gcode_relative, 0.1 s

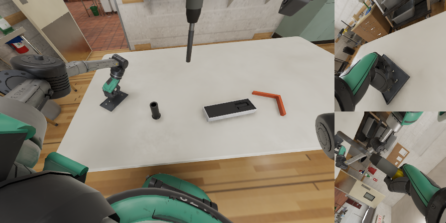R 442 126 509, 56 82 -11, -83 56 -7, 0, tips 36 66 100, 20 35 71, 6 34 71, -9 31 66, -22 30 63. L 475 522 6, -3 2 -100, 85 -52 -4, 0, tips 17 -38 107, 19 -51 108, 7 -44 71, -10 -40 63, -21 -40 57. Base. Head 20 46. Camera 141 28 499, 53 24 -81, 34 -94 -5

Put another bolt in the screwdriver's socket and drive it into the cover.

T2 G91 G1 X0.4 Y-0.1 Z3.3
